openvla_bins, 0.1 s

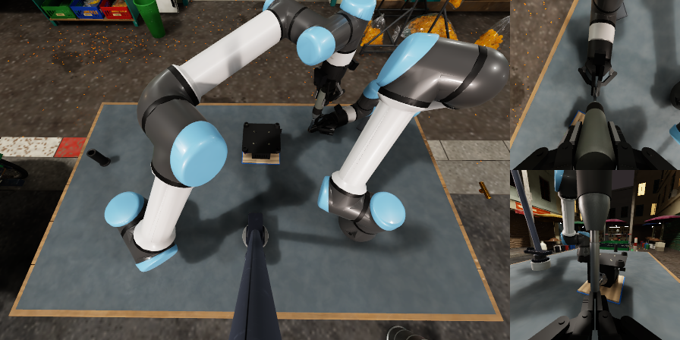R 264 -187 900, -93 37 -8, -37 -84 40, 2. L 243 -263 716, 2 41 91, 46 80 -37, 36. Camera 842, 0 -43 -90

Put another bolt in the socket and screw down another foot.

128 128 128 128 128 128 50 128 128 128 128 128 128 79
